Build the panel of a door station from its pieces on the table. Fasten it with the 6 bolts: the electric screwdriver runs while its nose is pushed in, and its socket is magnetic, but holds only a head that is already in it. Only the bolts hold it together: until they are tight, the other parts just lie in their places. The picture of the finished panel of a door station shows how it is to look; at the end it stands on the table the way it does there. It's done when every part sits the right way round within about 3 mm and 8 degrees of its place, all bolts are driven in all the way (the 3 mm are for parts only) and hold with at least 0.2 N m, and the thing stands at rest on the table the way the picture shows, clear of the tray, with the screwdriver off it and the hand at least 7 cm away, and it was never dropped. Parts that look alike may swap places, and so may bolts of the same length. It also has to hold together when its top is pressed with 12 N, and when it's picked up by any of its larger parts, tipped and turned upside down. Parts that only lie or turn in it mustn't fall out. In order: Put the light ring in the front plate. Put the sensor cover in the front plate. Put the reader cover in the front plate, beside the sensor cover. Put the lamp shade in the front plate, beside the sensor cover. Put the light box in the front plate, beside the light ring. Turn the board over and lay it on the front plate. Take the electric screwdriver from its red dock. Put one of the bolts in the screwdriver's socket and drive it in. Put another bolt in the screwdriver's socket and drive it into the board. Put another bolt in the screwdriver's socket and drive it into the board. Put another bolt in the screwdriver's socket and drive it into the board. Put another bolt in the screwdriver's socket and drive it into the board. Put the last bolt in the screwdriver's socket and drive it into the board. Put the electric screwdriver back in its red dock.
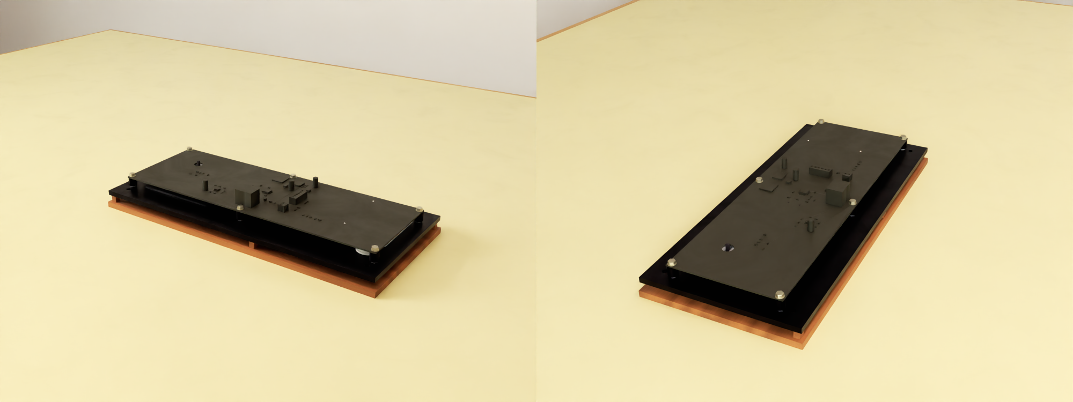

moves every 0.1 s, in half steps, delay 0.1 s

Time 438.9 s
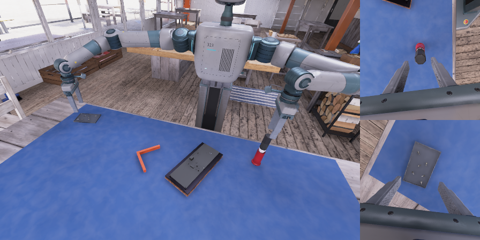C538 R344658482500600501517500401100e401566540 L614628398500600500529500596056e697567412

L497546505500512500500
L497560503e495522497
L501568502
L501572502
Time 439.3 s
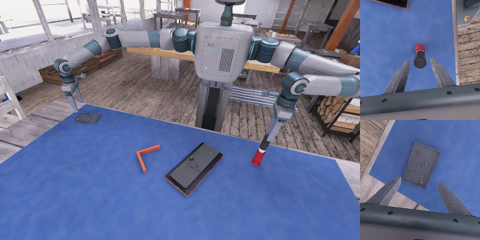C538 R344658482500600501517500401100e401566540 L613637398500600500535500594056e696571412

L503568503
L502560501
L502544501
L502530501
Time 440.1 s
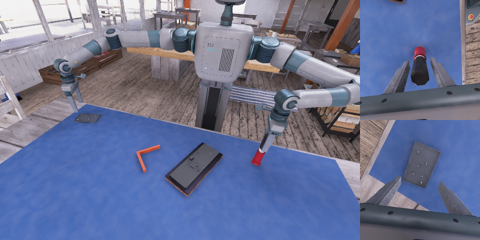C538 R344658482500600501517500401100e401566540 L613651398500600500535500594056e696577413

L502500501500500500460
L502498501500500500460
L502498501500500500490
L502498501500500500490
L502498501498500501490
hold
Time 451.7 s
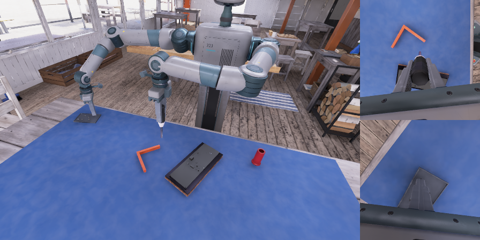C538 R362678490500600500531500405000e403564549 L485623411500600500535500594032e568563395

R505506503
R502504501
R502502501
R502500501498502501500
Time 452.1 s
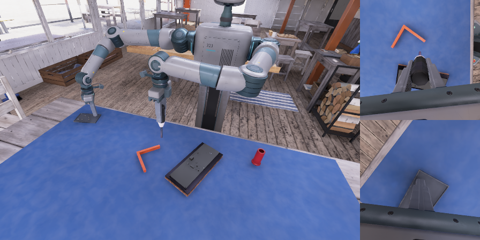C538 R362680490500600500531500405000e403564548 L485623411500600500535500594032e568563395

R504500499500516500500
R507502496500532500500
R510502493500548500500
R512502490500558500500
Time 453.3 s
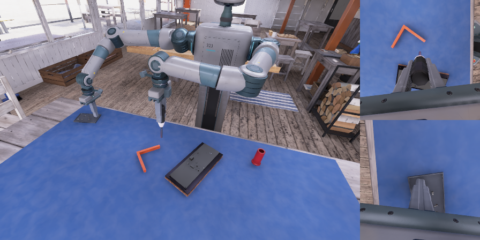C538 R365679487500600500468500405000e403564548 L484623411500600500535500594032e568563395

R485492505500450500500
R485496505500450500500
R489498504500460500500
R492496502500470500514
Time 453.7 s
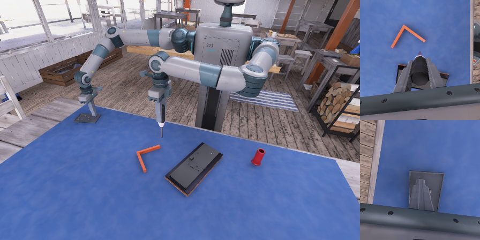C538 R362678487500600500494500400000e402564548 L485623411500600500535500594032e568563395

hold
hold
hold
hold
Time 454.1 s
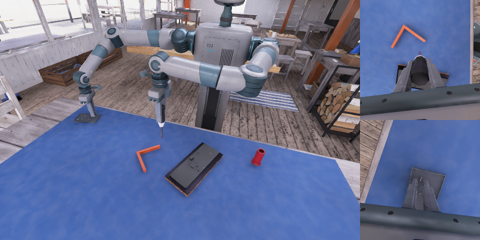C538 R361678487501600500504500400014e402565547 L485623411500600500535500594032e568563395

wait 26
R502500499500498500500
R499504498500496500500
R499508498
R500508500
R501508502501498502500
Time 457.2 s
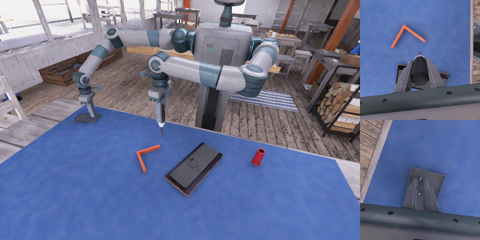C538 R361679487501600500506500400014e402566546 L485623411500600500535500594032e568563395

R502508501
R502508501
R502506501
R502506501
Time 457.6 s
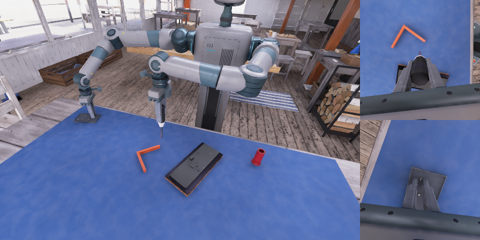C538 R361681487500600500507500400014e402567546 L485623411500600500535500594032e568563395

R502506501
R504506501
R502496501
hold
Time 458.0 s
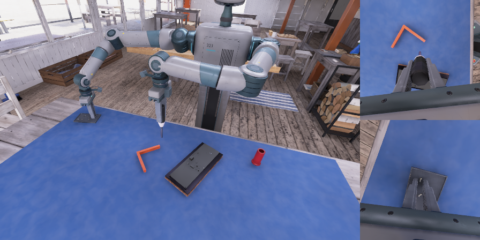C538 R361681487500600500507500400014e402567546 L485623411500600500535500594032e568563395

hold
hold
hold
hold
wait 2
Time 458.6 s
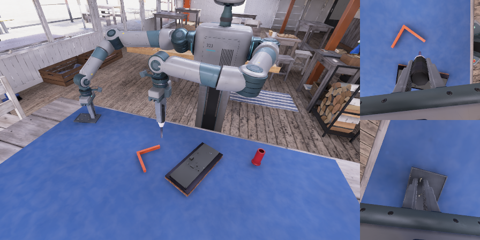C538 R361681487500600500507500400014e402567546 L485623411500600500535500594032e568563395

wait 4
R504498501500500500497
R504498501500500500496
hold
R502496501500500500497
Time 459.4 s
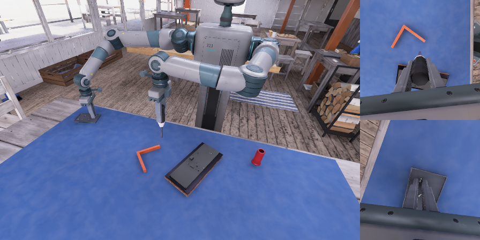C538 R361681487500600500507500400010e402567546 L485623411500600500535500594032e568563395

hold
R502496501498500501497
R502492501
R502484501
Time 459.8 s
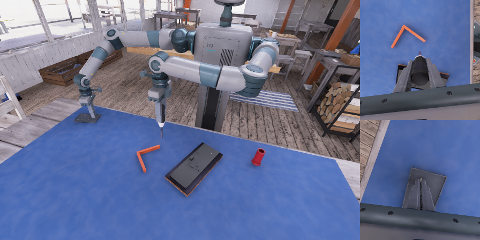C538 R361681487500600500507500400002e402566546 L485623411500600500535500594032e568563395

R502476501500500500500
R502474501
R501480502500500500509
hold
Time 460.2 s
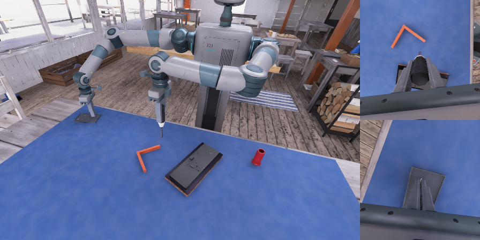C538 R361678487500600500507500400002e402565547 L485623411500600500535500594032e568563395

hold
R502496501500500500509
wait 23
R506490500
R513472496499502496500
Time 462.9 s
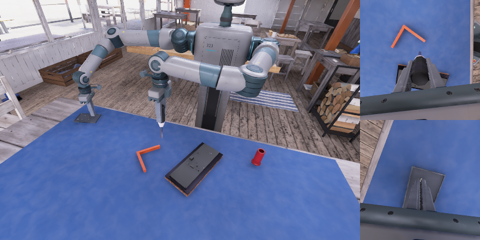C538 R361677487500600500507500400002e402565547 L485623411500600500535500594032e568563395

R530458482495504491500
R564460462489508478500
R591468443486512467500
R611480432481514460500
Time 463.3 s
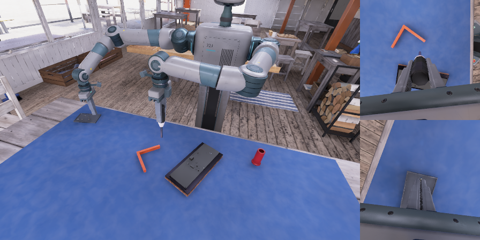C538 R369671482510599495502495400002e403563549 L485623411500600500535500594032e568563395

R618486428483516457500
R620488428482516455500
R621488425482516455500
R623488425484514455500
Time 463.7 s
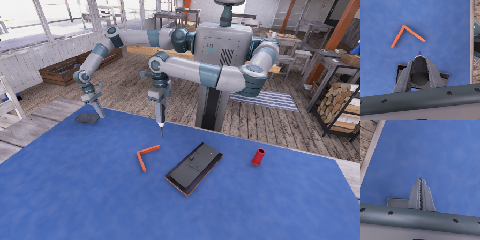C538 R389669469534592483490485402002e402565546 L485623411500600500535500594032e568563395

R624488426484514455500
R622486427485514452500
R620486428485514452500
R619484430487512452500
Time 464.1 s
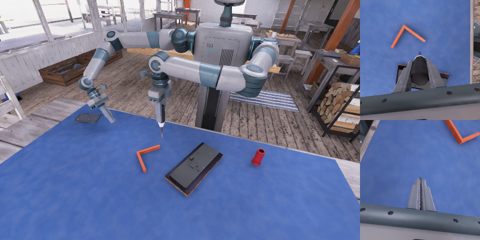C538 R410668456556578472477481404002e402570542 L485623411500600500535500594032e568563395

R621484430487512452500
R619482430490510453500e501548456
R617480431490510453500
R616480429490510453500
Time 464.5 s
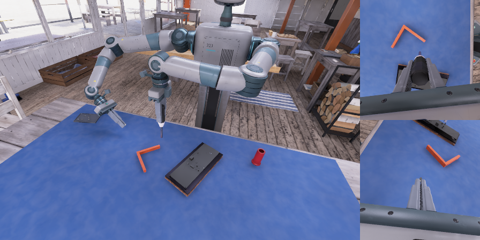C538 R430665443573558463466484407002e402578536 L485623411500600500535500594032e568563395

R615482431489508451500
R615482431489508451500
R613482432491506450500
R613482432494506452500e522584443
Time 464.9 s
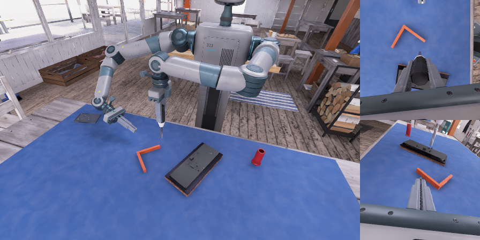C538 R450663431584532457458489410002e404590528 L485623411500600500535500594032e568563395

R609482433494504454500
R605482439493504458500
R594484444493502464500
R582488454496502474500
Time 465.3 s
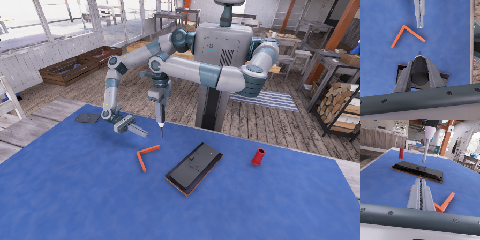C538 R468660420589508455455498411002e409604519 L485623411500600500535500594032e568563395

R574492461497500482500e524544461
R567494467
R560496471499500496500
R546496480
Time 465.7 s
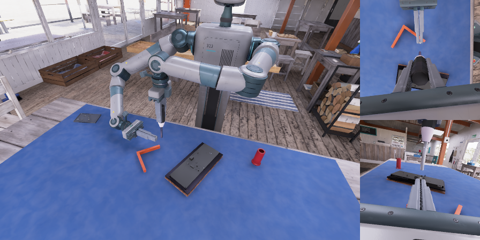C538 R479659413589500455455500411002e412610513 L485623411500600500535500594032e568563395

R532496488
R517498495
R508498498
hold
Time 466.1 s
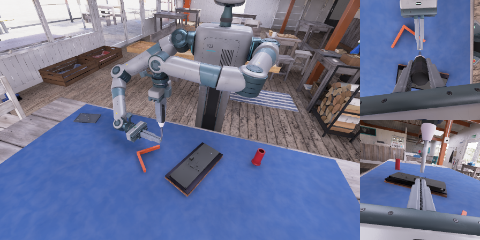C538 R483659411589500454454500411002e413611512 L485623411500600500535500594032e568563395

hold
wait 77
R504496501
R511492496
R517488495
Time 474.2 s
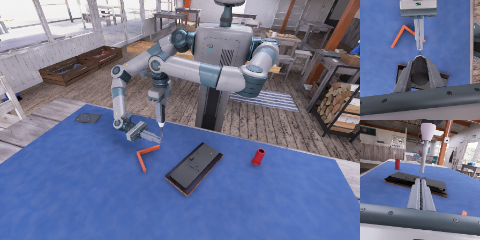C538 R483659411589500454454500411002e413611512 L485623411500600500535500594032e568563395

R517488493
R513488496
R510486497
R508486500
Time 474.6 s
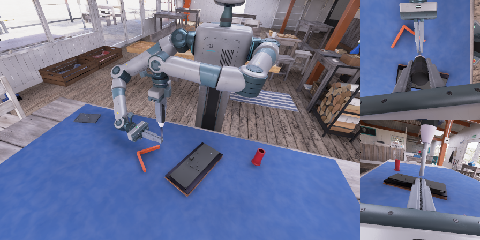C538 R486657410589500454454500411002e413611512 L485623411500600500535500594032e568563395

R504486501
R502486501
R502486501
hold
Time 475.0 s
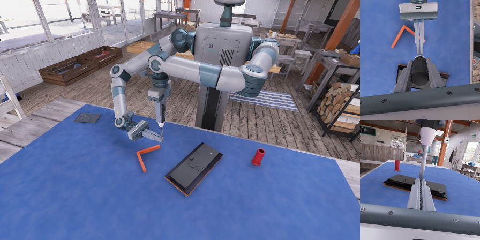C538 R486656410589501454454500411002e412610512 L485623411500600500535500594032e568563395

R502492501498500499509
R501498502
R499502502
R497506503499500498500
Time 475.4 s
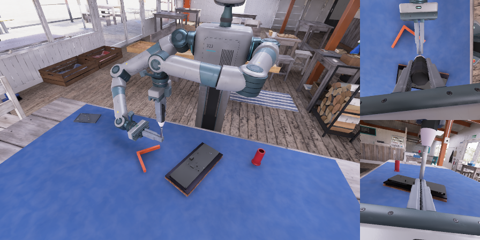C538 R486656410589500455455500411003e413610512 L484623411500600500535500594032e568563395

R497504503
R497498505
R501492504
R501490504
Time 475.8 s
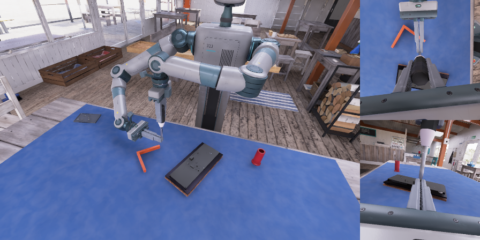C538 R485656410589500454454500411003e413611512 L485623411500600500535500594032e568563395

R502488501
R502488501
hold
R502490501
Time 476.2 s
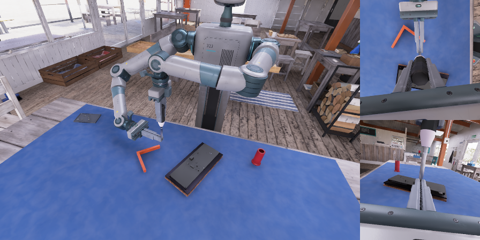C538 R485655410589500454454500411002e412610513 L485622411500600500535500594032e568563395

R502490501
R502490501
R502490501
R502490501
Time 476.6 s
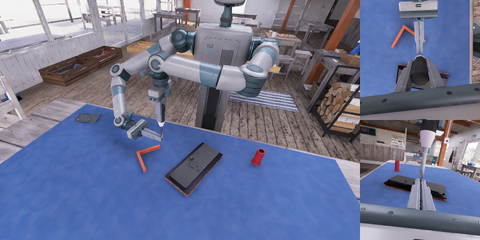C538 R485655410589500454454500411002e412609513 L485622411500600500535500594032e568563395

R502490501
hold
R502492501
R502492501
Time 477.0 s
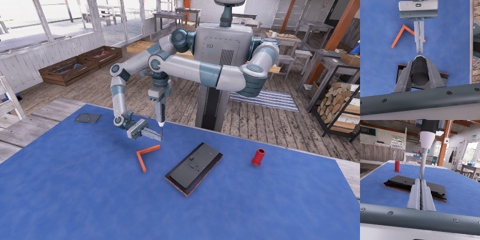C538 R485654410589500454454500411003e412609513 L485622411500600500535500594032e568563395

hold
hold
hold
hold
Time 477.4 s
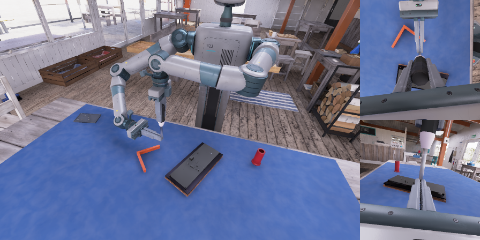C538 R485654410589500454454500411003e412609513 L485622411500600500535500594032e568563395

hold
hold
hold
hold
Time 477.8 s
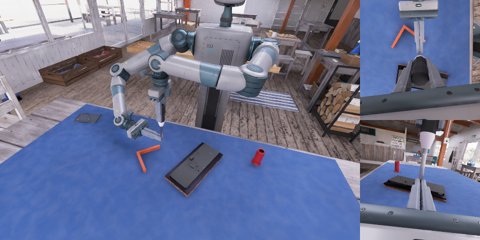C538 R485654410589500454454500411003e412609513 L485622411500600500535500594032e568563395

hold
hold
hold
hold
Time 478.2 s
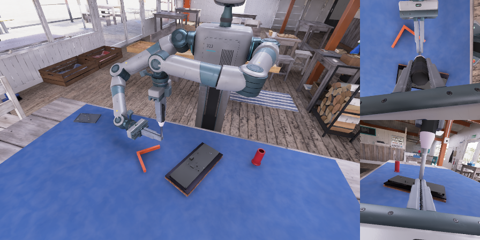C538 R485654410589501454454500411003e412609513 L485622411500600499535501594032e568563395

hold
hold
hold
hold
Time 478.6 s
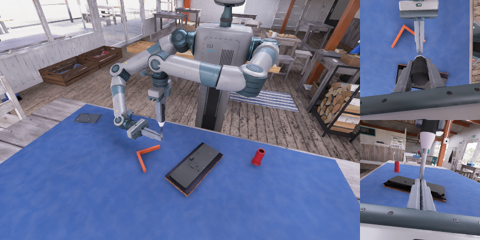C538 R485654410589500454454500411003e412609513 L485622411500600500535500594032e568563395

hold
hold
hold
hold
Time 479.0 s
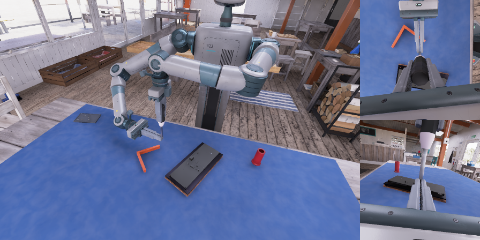C538 R485654410589500455455500411003e412609513 L485622411500600499535501594032e568562395

hold
hold
hold
hold
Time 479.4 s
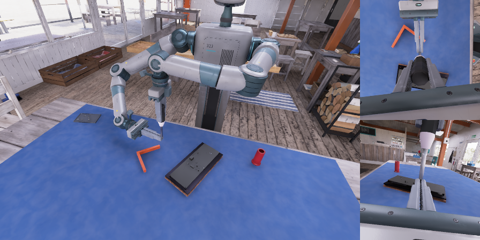C538 R485654410589500454454500411003e412609513 L485622411500600500535500594032e568563395

hold
hold
hold
hold
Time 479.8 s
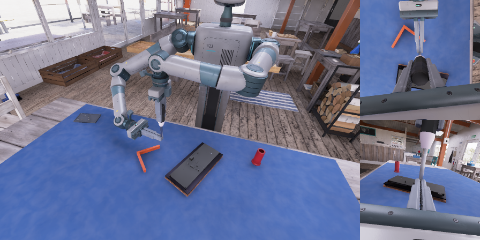C538 R485654410589500454454500411003e412609513 L485622411500600500535500594032e568563395

hold
hold
hold
hold
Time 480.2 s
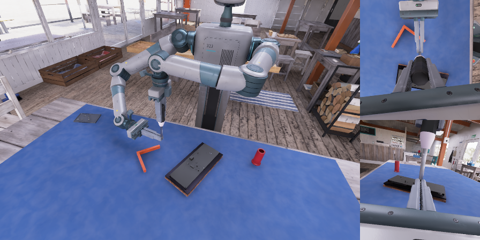C538 R485654410589501454454500411003e412609513 L485622411500600500535500594032e568563395

R502500501
R502504501499500498515
R504504501500500500511
hold
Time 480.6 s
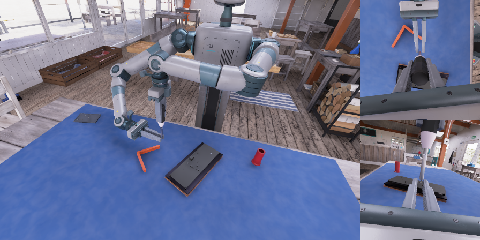C538 R485654410589499454454500411014e412610513 L485623411500600499535501594032e568563395

hold
hold
hold
R501502502
R499504502
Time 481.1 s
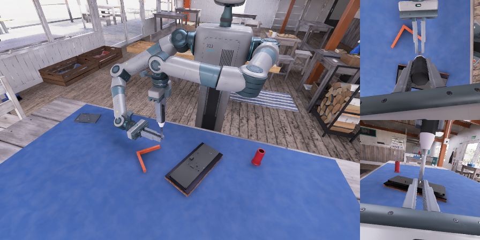C538 R485655410589499454454500411014e412610512 L485623411500600500535500594032e568563395

R492506507 L510496499
R481504514e497492503 L526500490
R469502520501500502497 L551504476
R461500522506500506509 L579510459
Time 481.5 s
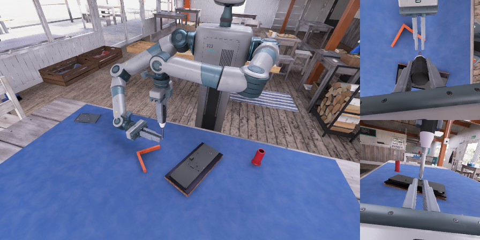C538 R482656412589500454454500411011e412609513 L488624409500600499535501594032e571563393

R451502525512500511497 L599514449
R432504538518500518497 L610516443
R410508548522502525500 L616518441
R392508556525502528497 L616518441
